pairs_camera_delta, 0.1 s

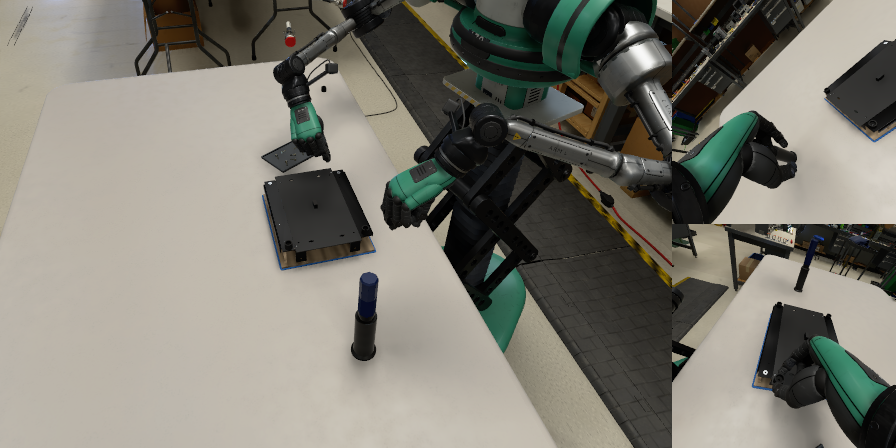R -25 -175 1248, 36 66 66, 4 69 -72, 5, tips 15 32 124, 16 59 125, 6 44 64, -10 42 57, -21 41 52. L 121 -4 872, 0 73 68, 98 -12 13, 14, tips 15 -26 124, 15 -68 125, 6 -44 74, -10 -40 66, -21 -39 60. Base. Camera 819, 1 -73 -68

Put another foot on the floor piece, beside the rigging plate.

R: position x=+0 y=+13 z=-6 rotation rx=-0.5 ry=-0.7 rz=+0.7 grip=-5 thumb thumb_x=+1 thumb_y=+8 thumb_z=-2 index index_x=+1 index_y=-7 index_z=-2 middle middle_x=+0 middle_y=+0 middle_z=+0 ring ring_x=-1 ring_y=+0 ring_z=+0 little little_x=+0 little_y=+0 little_z=+0 | L: position x=+0 y=+0 z=+0 thumb thumb_x=+0 thumb_y=-1 thumb_z=+0 index index_x=+0 index_y=+0 index_z=+0 middle middle_x=+0 middle_y=+0 middle_z=+0 ring ring_x=+0 ring_y=+0 ring_z=+0 little little_x=+0 little_y=+0 little_z=+0 | base forward=+0 left=+0 turn_left=+0.0
